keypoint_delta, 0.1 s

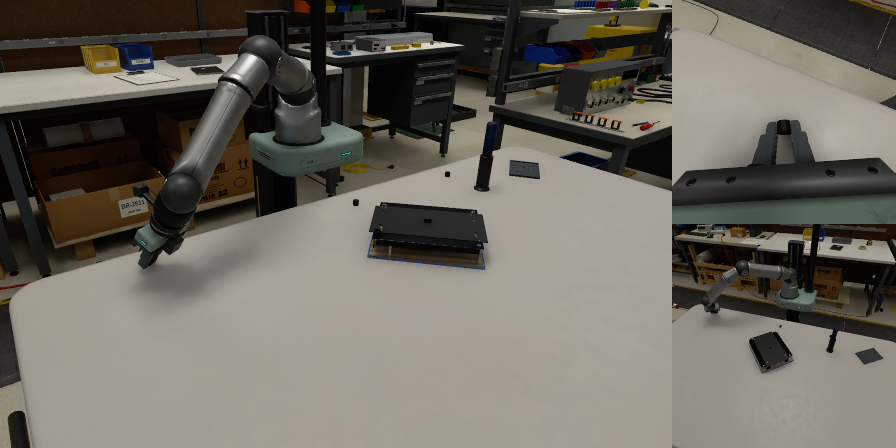R -412 555 902, -52 82 24, 41 0 91, 16. Base. Camera 576, 0 46 89, 100 -1 0

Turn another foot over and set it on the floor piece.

R516515493478476526465476498 B500500500
